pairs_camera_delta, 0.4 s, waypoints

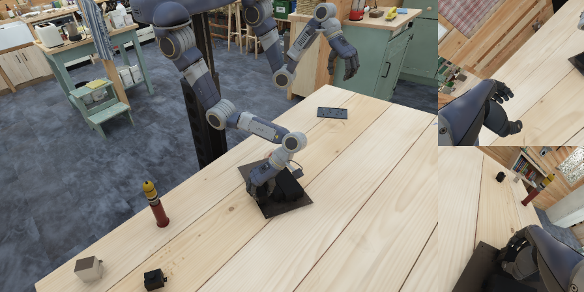R 155 177 953, 10 77 63, -98 19 -7, 27, tips 15 24 124, 22 66 125, 4 67 126, -13 67 121, -28 62 109. L 471 -282 1033, 11 77 62, -53 -48 70, 54, tips 15 -12 124, 21 -81 125, 4 -81 126, -13 -82 122, -27 -84 109. Base. Camera 1562, -12 -77 -62

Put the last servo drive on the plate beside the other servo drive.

R: position x=+2 y=+3 z=+2 rotation rx=-0.8 ry=+0.4 rz=-0.3 grip=-15 thumb thumb_x=+1 thumb_y=+32 thumb_z=-11 index index_x=-1 index_y=-17 index_z=-6 middle middle_x=+0 middle_y=-10 middle_z=-3 ring ring_x=+0 ring_y=-6 ring_z=-2 little little_x=+1 little_y=+0 little_z=+0 | L: position x=+0 y=+0 z=+0 rotation rx=-0.4 ry=+0.5 rz=+0.1 grip=+1 thumb thumb_x=+0 thumb_y=+0 thumb_z=+0 index index_x=-1 index_y=+0 index_z=+0 ring ring_x=+0 ring_y=+0 ring_z=+0 | base forward=+0 left=+0 turn_left=+0.0
